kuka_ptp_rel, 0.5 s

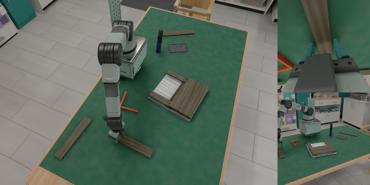R joints 71 62 3 93 -6 26 -60, 181 -511 21, 0 0 -100, -7 -100 0, 66. Camera 463 -848 1108, -23 51 -83, 91 41 0

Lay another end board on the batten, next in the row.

PTP_REL {A1 0.46, A2 -0.07, A3 0.44, A4 0.09, A5 0.10, A6 0.00, A7 -0.33}
GRIP(41.0)
